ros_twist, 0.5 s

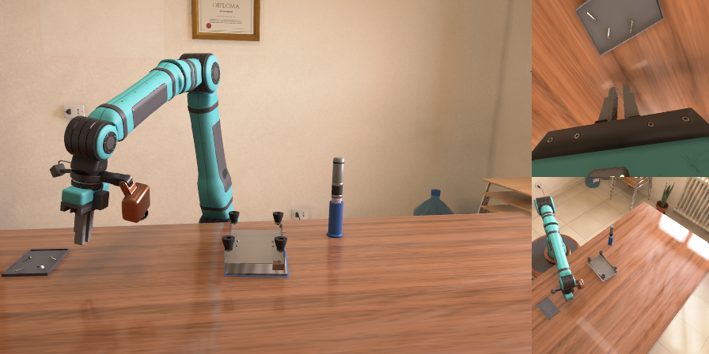R 452 -576 83, -12 -11 -99, -70 71 0, 11. Base. Camera 1427 -802 418, -78 58 -21, 59 80 2

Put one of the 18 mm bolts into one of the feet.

twist: {linear: {x: -0.113, y: -0.155, z: -0.049}, angular: {x: 0.09, y: -0.04, z: 0.99}}
gripper: {position: 0.011}
cmd_vel: {linear: {x: 0.000, y: 0.000}, angular: {z: 0.000}}
